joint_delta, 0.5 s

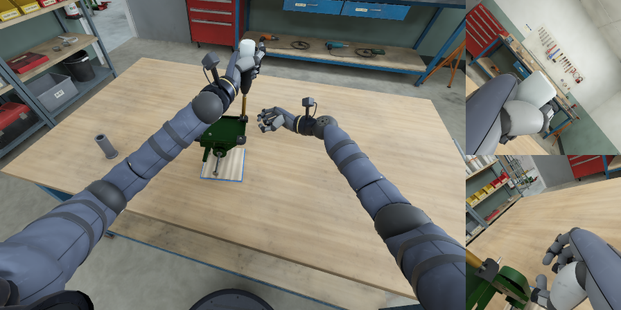R joints 49 17 -41 57 98 -43 9, 684 -9 150, -16 89 -43, 99 17 0, 7, tips 18 31 107, 18 63 108, 6 43 74, -10 40 66, -22 39 60. L joints 46 19 -43 98 -5 -27 132, 672 -17 394, 42 -91 8, -89 -42 -15, 0, tips 37 -65 102, 19 -34 73, 5 -33 72, -9 -28 69, -21 -28 67. Torso joints 690. Base. Head 7 50. Camera 127 9 637, 64 8 -77, 12 -99 0

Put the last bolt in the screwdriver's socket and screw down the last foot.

R499501500502500500501501t500500500i500500500m500500500r500500499l500500500 L494501500501498501497500t497493496i502490480m501488484r499486483l498487479 B500500500
